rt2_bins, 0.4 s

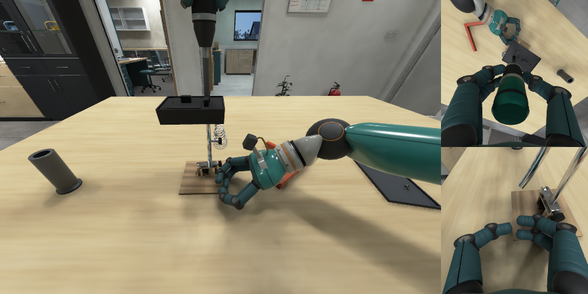R 414 4 17, 0 83 -56, 100 1 1, 5, tips 0 -12 129, 12 11 131, -12 10 128. L 466 25 339, 0 -1 -100, -50 87 0, 26, tips 0 21 144, 12 -22 146, -12 -23 146. Base. Head 0 35. Camera 194 0 285, 82 0 -57, 0 -100 0

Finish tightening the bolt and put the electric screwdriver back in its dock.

0 128 128 128 128 128 128 218 128 128 128 128 128 128 128 127 128 128 128 126 128 128 128 232 128 127 128 128 128 128 128 128 128 128 128 128 128 128
